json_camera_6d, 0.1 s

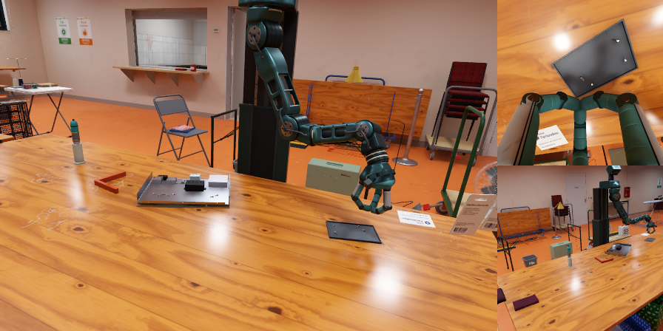R 369 140 935, -4 94 34, -38 -33 86, 0, tips 0 -8 135, 8 4 135, -5 3 135. Base. Camera 494, 5 -94 -34
{"arm": {"position": [0.369, 0.140, 0.935], "rotation": [-0.923, 0.091, -0.374, -0.382, -0.331, 0.863], "gripper": 0.000, "thumb": [0.000, -0.008, 0.135], "index": [0.008, 0.004, 0.135], "middle": [-0.005, 0.003, 0.135]}, "base": [0.000, 0.000, 0.000]}

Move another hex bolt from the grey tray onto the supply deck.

{"arm": {"position": [0.369, 0.140, 0.935], "rotation": [-0.934, 0.081, -0.347, -0.354, -0.334, 0.874], "gripper": 0.000, "thumb": [0.000, -0.005, 0.133], "index": [0.003, 0.002, 0.131], "middle": [0.000, 0.000, 0.132]}, "base": [0.000, 0.000, 0.000]}
